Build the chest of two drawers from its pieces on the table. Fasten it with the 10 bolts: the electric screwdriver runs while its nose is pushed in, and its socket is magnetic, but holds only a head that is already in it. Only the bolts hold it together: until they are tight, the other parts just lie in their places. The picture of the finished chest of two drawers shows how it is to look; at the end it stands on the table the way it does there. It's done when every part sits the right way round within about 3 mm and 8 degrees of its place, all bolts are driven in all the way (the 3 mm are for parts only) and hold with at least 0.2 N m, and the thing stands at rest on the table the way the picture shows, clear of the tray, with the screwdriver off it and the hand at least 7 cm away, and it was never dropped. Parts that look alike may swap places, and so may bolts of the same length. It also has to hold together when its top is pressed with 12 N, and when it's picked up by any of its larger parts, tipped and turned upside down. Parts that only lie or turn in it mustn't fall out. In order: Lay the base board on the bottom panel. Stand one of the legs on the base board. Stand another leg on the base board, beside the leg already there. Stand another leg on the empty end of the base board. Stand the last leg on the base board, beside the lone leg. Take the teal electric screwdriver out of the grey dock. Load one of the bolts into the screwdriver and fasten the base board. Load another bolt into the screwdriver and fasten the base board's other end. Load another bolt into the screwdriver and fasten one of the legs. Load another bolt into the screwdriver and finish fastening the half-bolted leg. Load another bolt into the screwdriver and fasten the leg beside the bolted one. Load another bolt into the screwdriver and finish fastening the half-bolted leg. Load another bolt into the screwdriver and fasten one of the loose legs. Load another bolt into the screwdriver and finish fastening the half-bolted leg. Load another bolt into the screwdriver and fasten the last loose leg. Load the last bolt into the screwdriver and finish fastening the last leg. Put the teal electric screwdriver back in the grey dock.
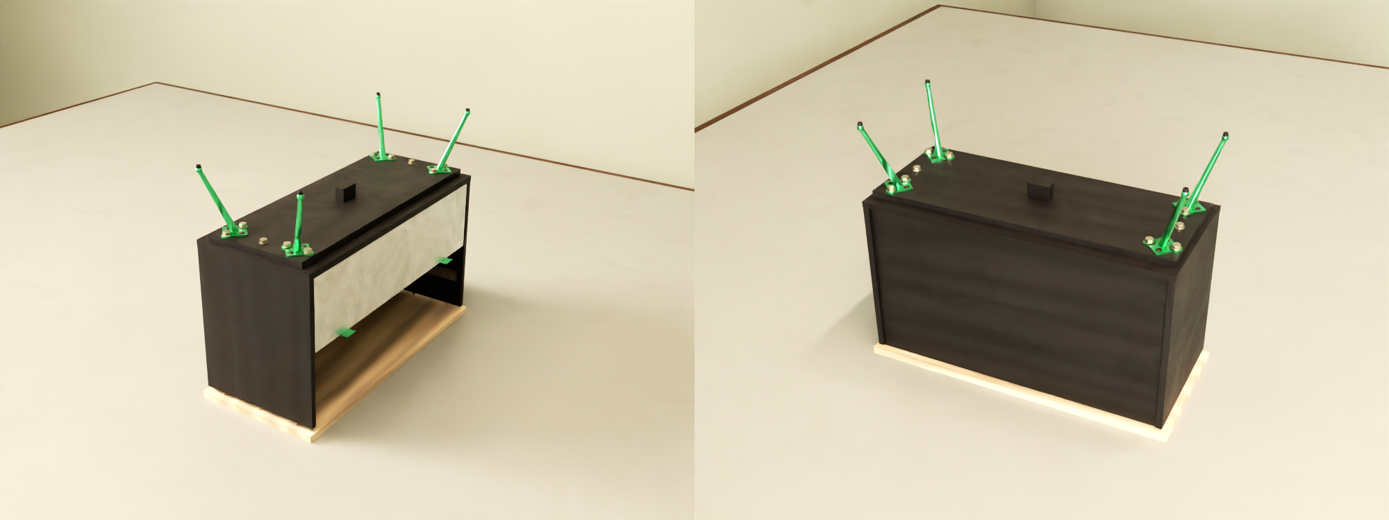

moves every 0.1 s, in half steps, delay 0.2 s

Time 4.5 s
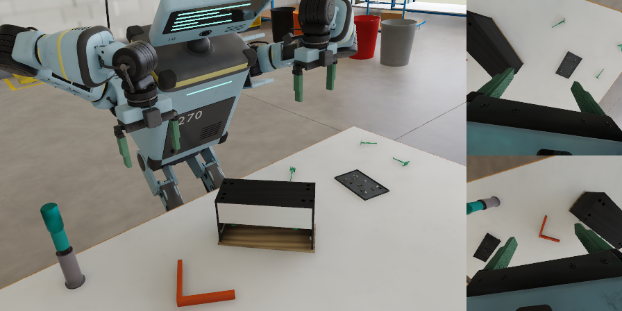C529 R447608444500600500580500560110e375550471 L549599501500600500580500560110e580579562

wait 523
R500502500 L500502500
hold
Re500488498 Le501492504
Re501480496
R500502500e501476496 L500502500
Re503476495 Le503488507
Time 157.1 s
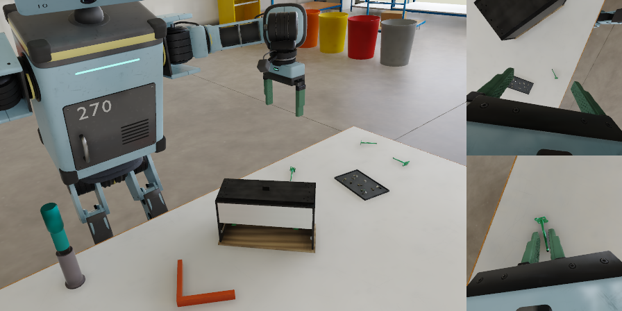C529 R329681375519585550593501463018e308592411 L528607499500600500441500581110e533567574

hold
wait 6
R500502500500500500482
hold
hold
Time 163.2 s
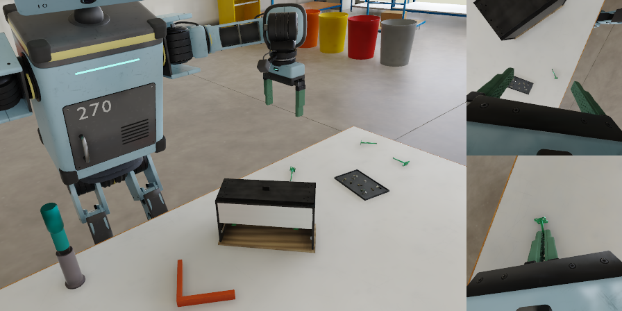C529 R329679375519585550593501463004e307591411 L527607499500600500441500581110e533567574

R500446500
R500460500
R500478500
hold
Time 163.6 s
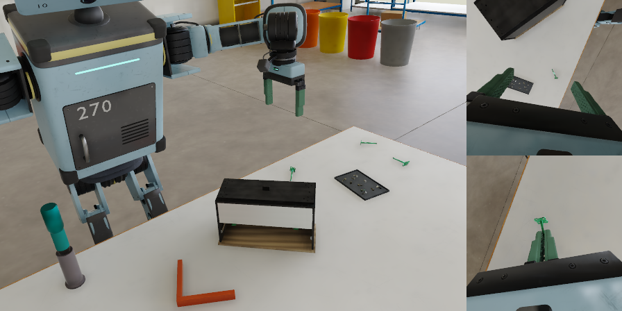C529 R328669375519585549593501463004e302585413 L528607499500600500441500581110e533567574

hold
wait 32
B500501500
B499503499
B499506498
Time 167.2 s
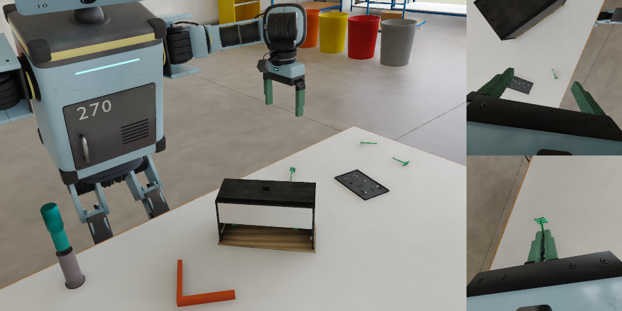C529 R328668375519585550593501463004e302585413 L528607499500600500441500581110e533567574

B499509497
B498512496
B497514495
B497517495
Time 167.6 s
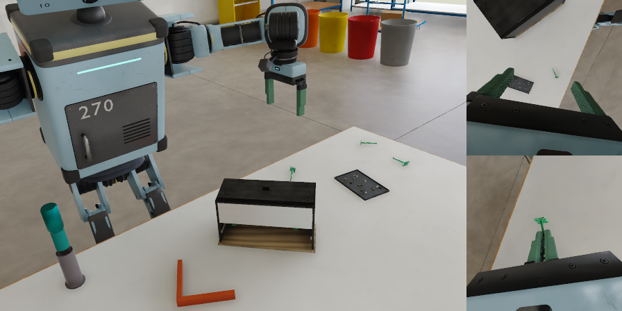C529 R329668377519585550593501463004e303585416 L529607500500600500442500581110e536567576

B497520494
B496522493
B495524492
B495527491
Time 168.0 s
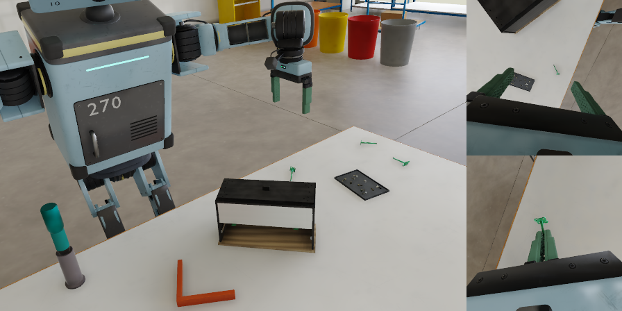C529 R332668384520585549592501461004e307585424 L534607503500600500443500582110e542567579

B495529490
B495531490
B495533490
B494534489
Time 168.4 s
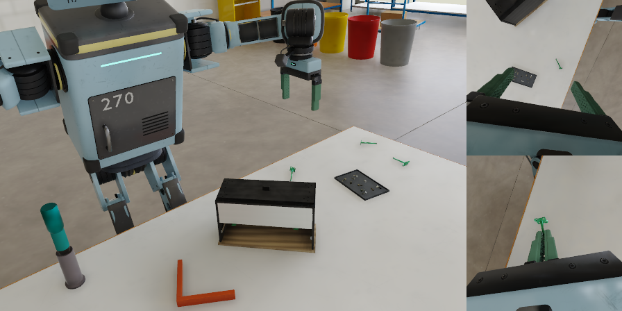C529 R337668395522585549591501458004e313585436 L542607508500600500446500584110e553567584

B494536488
B494537488
B494538488
B493538487
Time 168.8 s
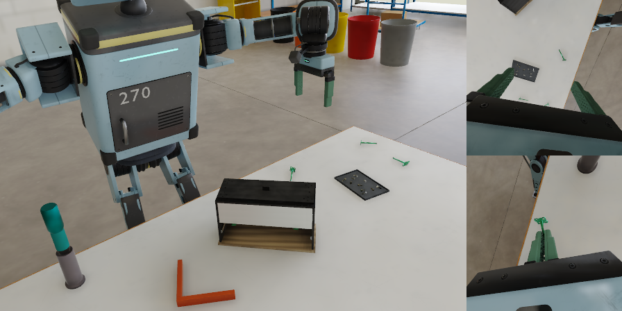C529 R343668408523585548589501455004e321585450 L552607514500600500449500586110e566567590

B493539487
B493540487
B493540487
B494540487
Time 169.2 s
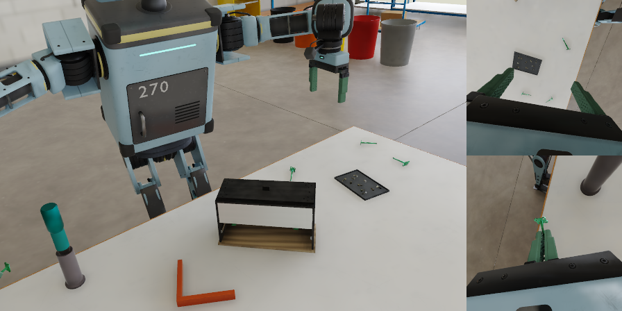C529 R351668422525585547588501452004e330585465 L564607521500600500452500588110e580567595

B494539487
B493539488
B493538488
B494537488
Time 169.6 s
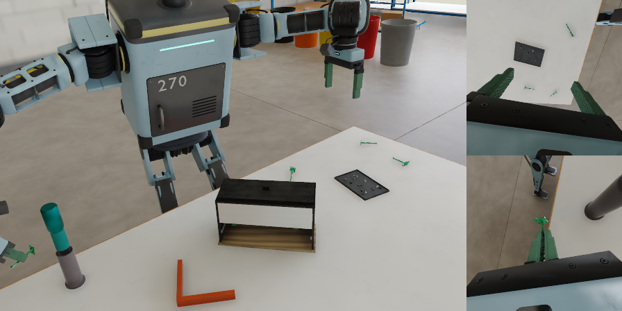C529 R359668436527585546586501448004e340585480 L576608526500600500455500589110e595567601

B494536488
B494535489
B494533489
B495532489
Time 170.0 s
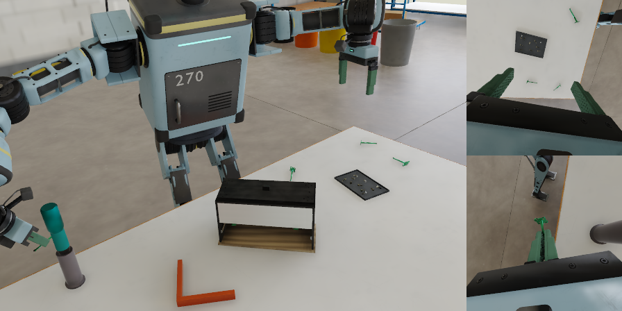C529 R368668449529585545584501445004e350585494 L588608531500600500459500591110e609567605

B495530490
B495528491
B496525492
R498500500 B496523493
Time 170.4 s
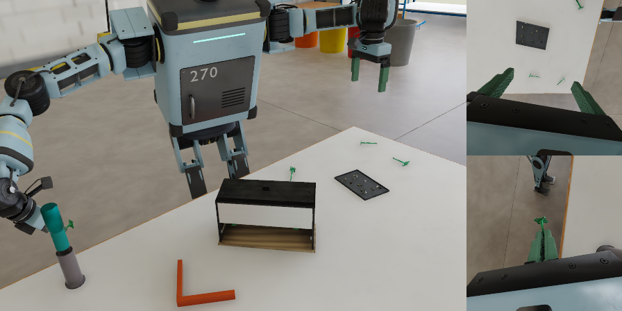C529 R375668460530585544582501443004e359585505 L597608535500600500461500592110e621567608

B496521493
B497518494
B497515495
B498513496
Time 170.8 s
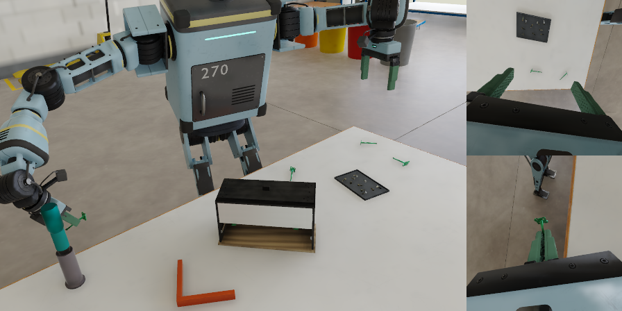C529 R380668468531585543581501441004e365585512 L604608538500600500464500593110e629567610

B498510497
B499507498
B499504499
hold
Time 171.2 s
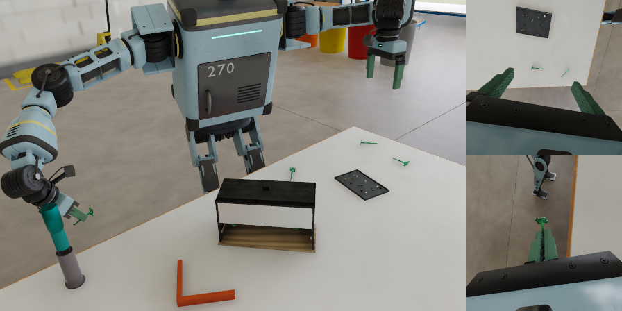C529 R383668471531585543580501440004e368585516 L608608539500600500465500594110e633567611

hold
hold
hold
hold
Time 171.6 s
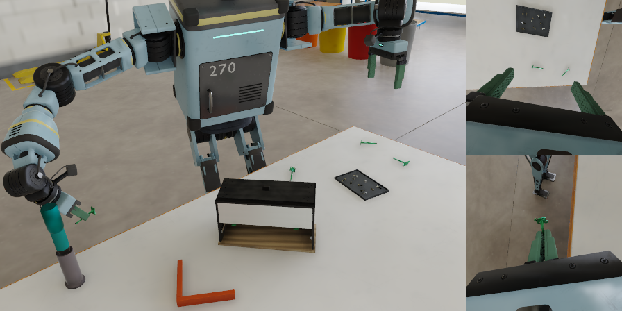C529 R384668472531585543580501440004e368585516 L609607539500600500465500594110e633567611

hold
hold
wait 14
R508496500499500504500
R519492496496502507500
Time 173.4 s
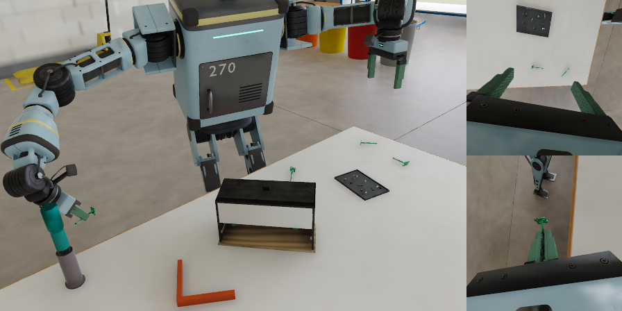C529 R384668472531585543580501440004e368585516 L609608539500600500465500594110e633567611

R541486492493504513500
R559478490490504520500
R572474489486506526500
R577472486486506528500
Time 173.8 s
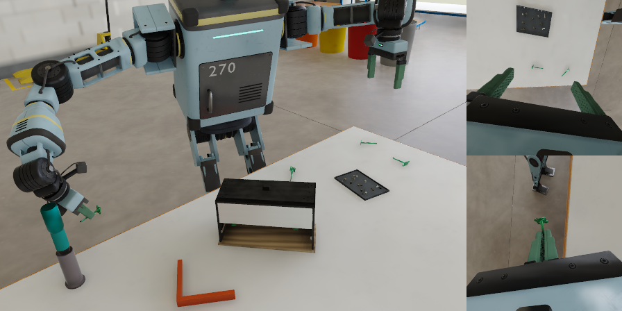C529 R392665470523589538578506438004e366582518 L609607539500600500465500594110e633567611

R583472485484508527500
R588470488484508529500
R588468488482508529500
R589464484482508527500
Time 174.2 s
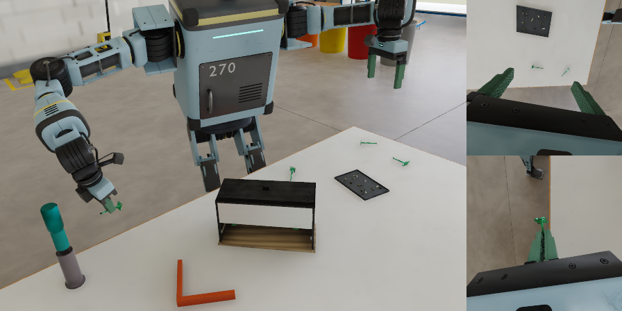C529 R410659468505596526573514433004e368580515 L609607539500600500465500594110e633567611

R590462482482508527500e550496449
R592464483482508527500
R592466483480508526500
R590472482478508526500
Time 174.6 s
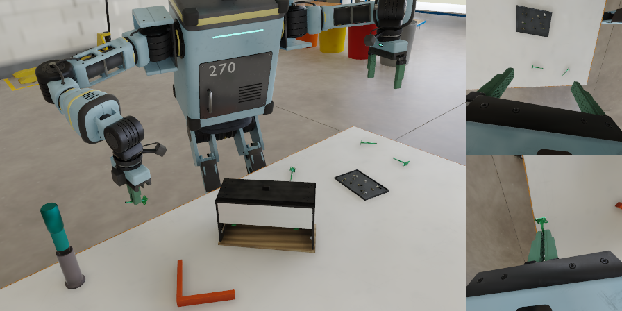C529 R429650464486598512565518427004e378580504 L609607539500600500465500594110e633567611

R590470482478508526500
R589470484478508526500
R591468485477508524500e605488451
R593464485477508524500e614470457
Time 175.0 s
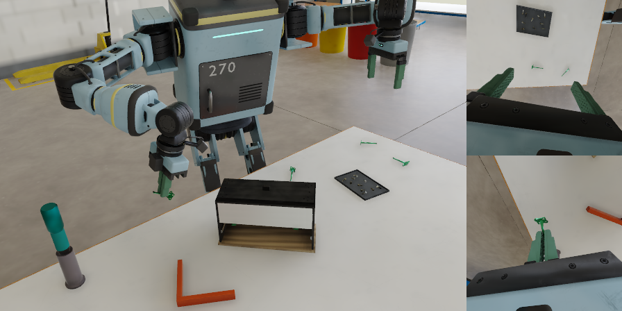C529 R449644460467594498557518420004e397580492 L609608539500600500465500594110e633567611

R591462485477506524500e622450465
R589462484475506523500e628436476
R583472487475506521500e625442488
R576478490478504518500e616454500
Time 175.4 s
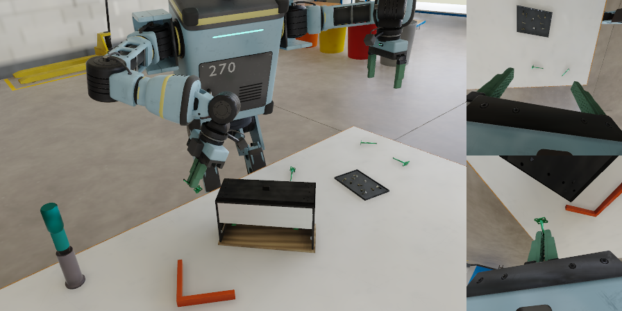C529 R469636457450585483550512414004e424570485 L609607539500600500465500594110e633567611

R555494493485502513500e591468507
R534508495490502508500
R513518499
R504514499498500500500
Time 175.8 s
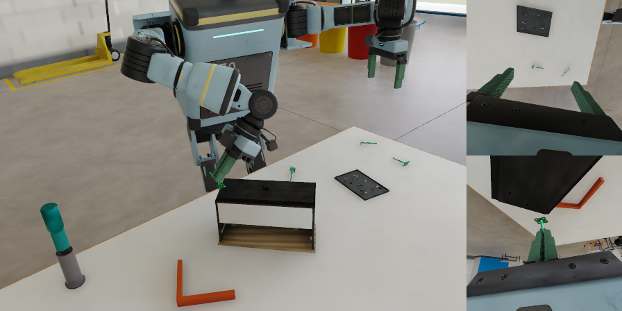C529 R481634455441577475546506412004e444564485 L609608540500600500465500594110e633567611

R498508500
hold
hold
hold
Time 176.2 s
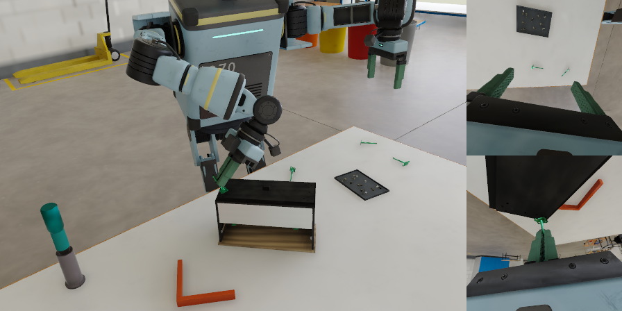C529 R481636455441576474546505411004e444565485 L609607539500600500465500594110e633567611

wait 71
R500504500
R500510500
R498514500
R498514498
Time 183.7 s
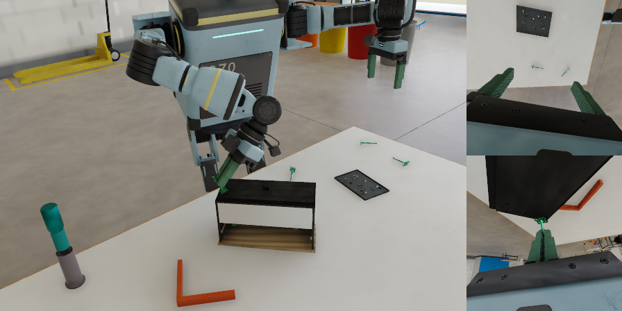C529 R481637455441577474546505412004e445565485 L609607539500600500465500594110e633567611

R500512498
hold
R500504502
hold
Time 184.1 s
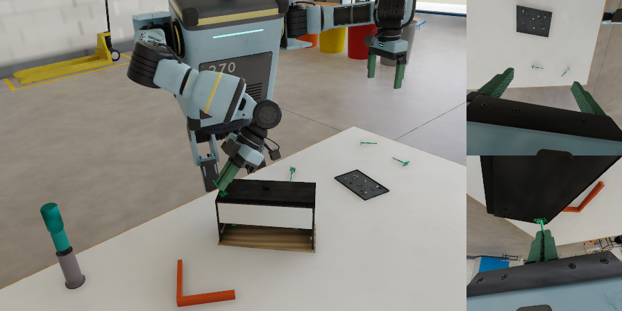C529 R481639455441576474546505411004e445567485 L609607540500600500465500594110e633567611

R500502502
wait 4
Re496508499
hold
hold
